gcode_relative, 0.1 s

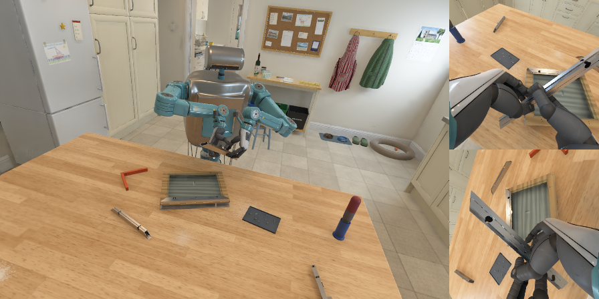R 508 -63 952, 89 32 -33, -7 -61 -79, 25, tips 16 19 107, 17 74 108, 6 44 74. L 486 -27 939, -17 -67 -73, -86 -26 44, 9, tips 16 -33 125, 25 -55 126, 6 -58 126. Base. Camera 1419 -347 1501, -83 27 -48, 25 96 10

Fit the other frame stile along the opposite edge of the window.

T1 G91 G1 X0.0 Y0.0 Z0.0 A0.0 B0.0 C0.0 S17.5
T2 G91 G1 X0.0 Y0.0 Z0.0 A0.0 B0.0 C0.0 S0.0
